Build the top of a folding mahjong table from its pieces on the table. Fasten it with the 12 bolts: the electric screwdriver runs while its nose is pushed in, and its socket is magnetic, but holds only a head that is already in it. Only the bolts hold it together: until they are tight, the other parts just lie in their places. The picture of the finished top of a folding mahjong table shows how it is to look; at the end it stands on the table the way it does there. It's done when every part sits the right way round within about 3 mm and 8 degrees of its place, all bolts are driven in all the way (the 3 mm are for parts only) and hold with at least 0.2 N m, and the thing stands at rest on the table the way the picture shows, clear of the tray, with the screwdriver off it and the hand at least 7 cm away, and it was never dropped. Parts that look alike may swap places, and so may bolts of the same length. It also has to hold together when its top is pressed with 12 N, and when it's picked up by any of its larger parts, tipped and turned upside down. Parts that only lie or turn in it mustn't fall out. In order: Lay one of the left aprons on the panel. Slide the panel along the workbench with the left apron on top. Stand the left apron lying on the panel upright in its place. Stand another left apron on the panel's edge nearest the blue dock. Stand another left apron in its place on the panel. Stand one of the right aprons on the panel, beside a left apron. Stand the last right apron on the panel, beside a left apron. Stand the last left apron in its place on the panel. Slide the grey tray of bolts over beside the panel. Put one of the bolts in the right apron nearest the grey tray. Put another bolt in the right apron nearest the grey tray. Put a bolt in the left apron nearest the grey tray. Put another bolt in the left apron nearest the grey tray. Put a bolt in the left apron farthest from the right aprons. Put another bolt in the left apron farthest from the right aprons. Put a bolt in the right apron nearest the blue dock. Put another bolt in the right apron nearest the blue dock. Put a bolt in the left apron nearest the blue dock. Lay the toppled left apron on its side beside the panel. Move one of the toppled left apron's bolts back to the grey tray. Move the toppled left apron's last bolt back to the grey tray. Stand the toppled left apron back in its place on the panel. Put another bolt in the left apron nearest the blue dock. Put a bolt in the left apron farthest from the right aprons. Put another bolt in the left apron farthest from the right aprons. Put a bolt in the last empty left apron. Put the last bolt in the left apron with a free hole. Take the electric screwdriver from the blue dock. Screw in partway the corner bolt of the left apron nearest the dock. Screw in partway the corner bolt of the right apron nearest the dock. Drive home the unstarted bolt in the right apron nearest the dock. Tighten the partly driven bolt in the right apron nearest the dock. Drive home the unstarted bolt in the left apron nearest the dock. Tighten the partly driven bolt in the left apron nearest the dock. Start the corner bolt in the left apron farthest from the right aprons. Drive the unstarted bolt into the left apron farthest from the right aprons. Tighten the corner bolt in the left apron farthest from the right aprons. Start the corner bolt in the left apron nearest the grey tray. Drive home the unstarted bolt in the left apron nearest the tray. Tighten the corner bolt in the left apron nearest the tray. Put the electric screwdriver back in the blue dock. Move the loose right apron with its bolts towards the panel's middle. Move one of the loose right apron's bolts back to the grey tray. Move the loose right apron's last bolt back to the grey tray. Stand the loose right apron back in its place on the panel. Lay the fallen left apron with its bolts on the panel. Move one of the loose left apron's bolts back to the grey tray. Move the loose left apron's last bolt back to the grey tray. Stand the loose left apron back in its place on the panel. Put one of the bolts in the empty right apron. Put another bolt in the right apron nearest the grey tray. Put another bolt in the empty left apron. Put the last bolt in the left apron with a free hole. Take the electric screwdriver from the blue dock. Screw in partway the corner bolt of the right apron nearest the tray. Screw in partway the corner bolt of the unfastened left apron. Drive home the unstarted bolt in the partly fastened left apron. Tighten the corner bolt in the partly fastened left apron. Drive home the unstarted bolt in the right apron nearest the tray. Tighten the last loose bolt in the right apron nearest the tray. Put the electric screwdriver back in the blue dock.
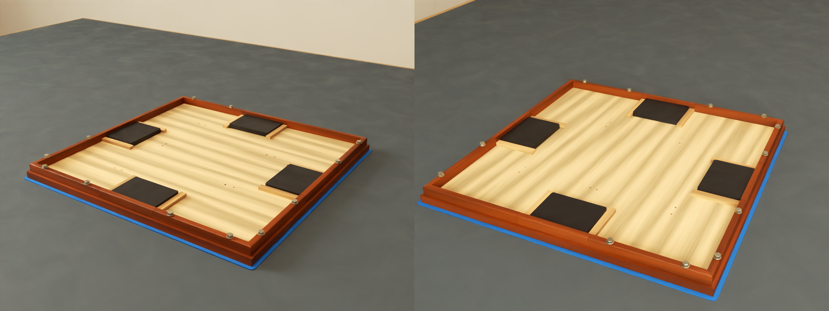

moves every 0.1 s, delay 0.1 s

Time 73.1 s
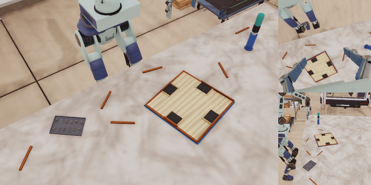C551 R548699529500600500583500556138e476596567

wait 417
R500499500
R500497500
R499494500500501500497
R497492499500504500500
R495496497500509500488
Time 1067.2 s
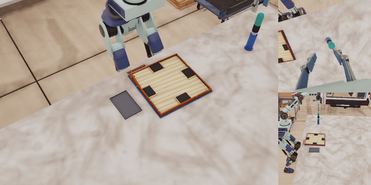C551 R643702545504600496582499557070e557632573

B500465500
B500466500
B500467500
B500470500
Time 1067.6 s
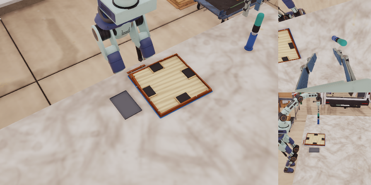C551 R631701536504600497582499557070e544632565

B500473500
B500477500
B500483500
B500489500
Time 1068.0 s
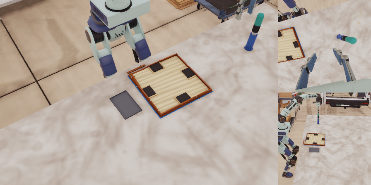C551 R623701531504600497582499557070e537632560

hold
hold
hold
hold
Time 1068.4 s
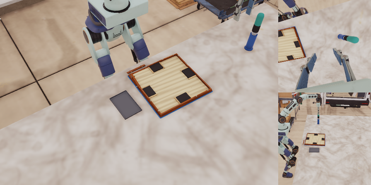C551 R622702530504600497582499557070e535632559

hold
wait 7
R498500500500500500503
R494502498
R486504496500501500495
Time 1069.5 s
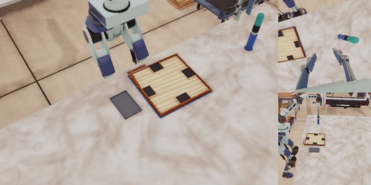C551 R621702530504600497582499557074e534630559

R475508494
R465512492500501500490
R459515491500502500500
R455518489500502500496
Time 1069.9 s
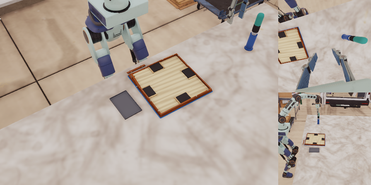C551 R611705528504600496583499556063e526623559

R454520488501502501500
R453521487501502501500
R455521487500502501500
R455521488500502501495
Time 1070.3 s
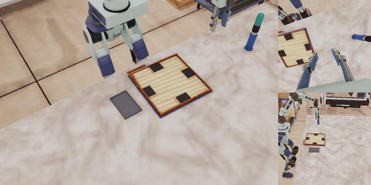C551 R592714522504600497585499553059e514613559

R455521487
R454521485500502501500
R454520485500502501497
R454520486500501501494
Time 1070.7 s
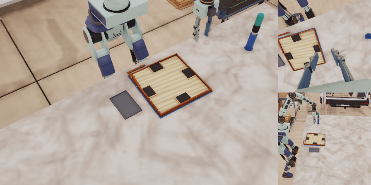C551 R569724515503600497586499550051e503608558

R455520485500501501500
R455521485500502501500
R455521485
R455521485500502500495
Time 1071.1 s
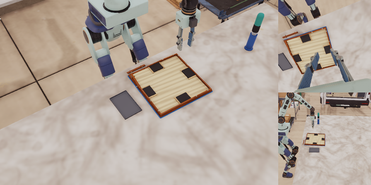C551 R552732510502600497587500549048e499606556

R455521485
R455520484500501501500
R455520484500502501500
R456520485500502501496
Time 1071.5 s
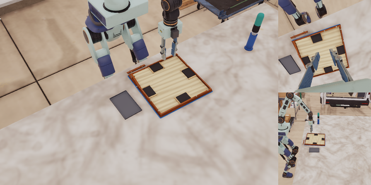C551 R533741503502600497588499547043e494606551

R456521485
R456521484500501500500
R455522483500502500497
R457522484500502501496
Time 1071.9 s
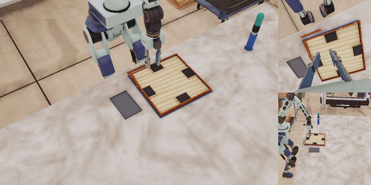C551 R511752495502600497589499545036e487610541

R461524486
R469523489
R479521492
R489518495
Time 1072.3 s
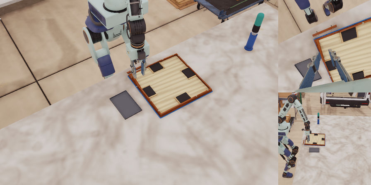C551 R496762489502600498590499543035e483615530

R495513498
R499507499
hold
hold
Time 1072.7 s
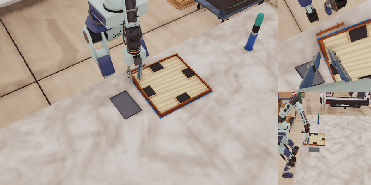C551 R494767488501600498590500544035e483617527

R500500500
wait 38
R500500500500501500494
R500500501499501499500
R499500503497500499485
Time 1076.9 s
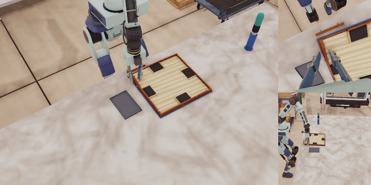C551 R494767488501600497590500543031e483617527

R499501503497499499500
R499503503498499499500
R499504501499500499497
R500503501
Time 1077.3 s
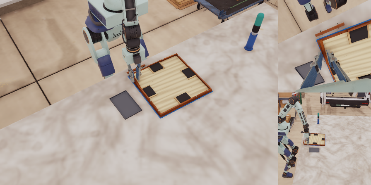C551 R494767489503600493590500544020e482617528

hold
hold
hold
hold
R500500500500500500483
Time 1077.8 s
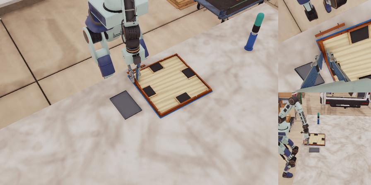C551 R493768489503600493590500543017e482617527

hold
hold
hold
hold
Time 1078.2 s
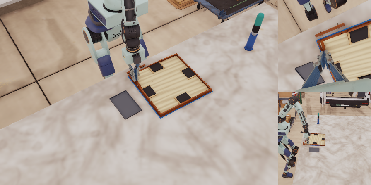C551 R493767489504600493590500543000e482617528

hold
hold
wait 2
R500500500
hold
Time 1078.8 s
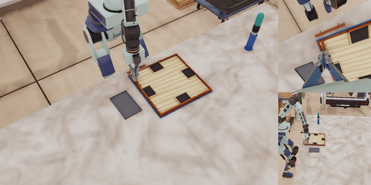C551 R493768489503600493590500543000e482617528

hold
hold
hold
hold
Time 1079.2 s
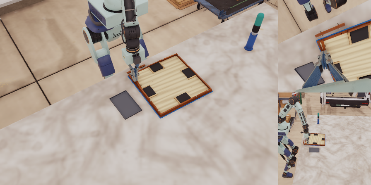C551 R493768489503600493590500543000e482617528

R500501500
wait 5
R500501499500500500517
hold
hold
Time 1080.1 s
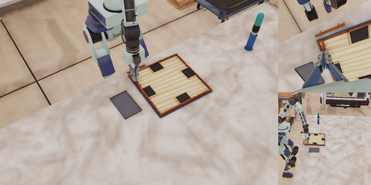C551 R493768489503600493590500543004e482617527

hold
R501502500
hold
hold
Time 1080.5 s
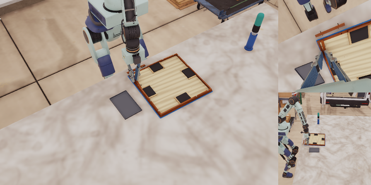C551 R493768489503600494590500543016e482617528

hold
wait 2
R500500500
R500498500500500500510
R500496500
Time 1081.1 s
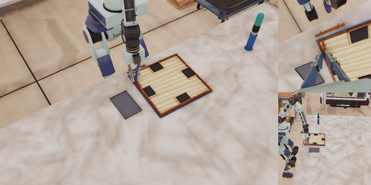C551 R493767489503600494590500543017e482617528

R500494500500500500516
R500496500
hold
R500499499
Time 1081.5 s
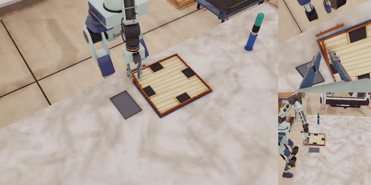C551 R493766489503600494590500543034e481616529

hold
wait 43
R501501499
R502502498501501501500
R503502497503502501500
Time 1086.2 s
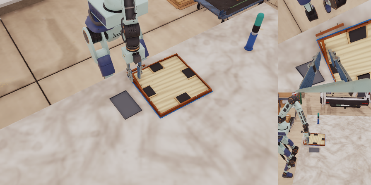C551 R494766489503600494590500543034e482616529

R503503497504502502500
R503503496504501502500
R503502497503501501500
R501501498
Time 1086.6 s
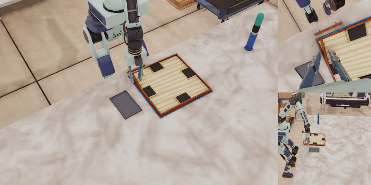C551 R495767487501600499591500541034e485618527

hold
hold
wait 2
R500501500500500501495
R500502500
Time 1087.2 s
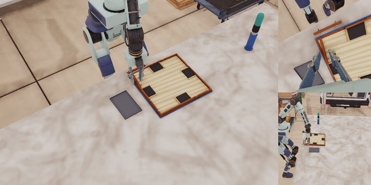C551 R495767487501600500591500541034e485619526

R500503500500500500486
R500504500
R500505500500500500483
R500505500
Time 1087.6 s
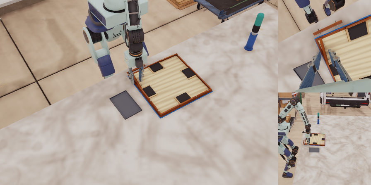C551 R495768487500600500591500540031e485619526

hold
R500501500
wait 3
R500501500500500500492
R500501500500500500492
R500501500500500500492
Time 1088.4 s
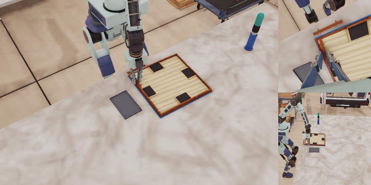C551 R495769487500600500591500541013e486620525

R500501500500500500495
R500501500500500500495
R500501500500500500495
hold
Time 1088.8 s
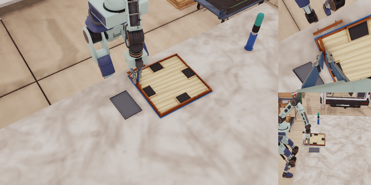C551 R495769487500600500591500541009e486620525

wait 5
R500500500
R500498500
R500495500
R501491499
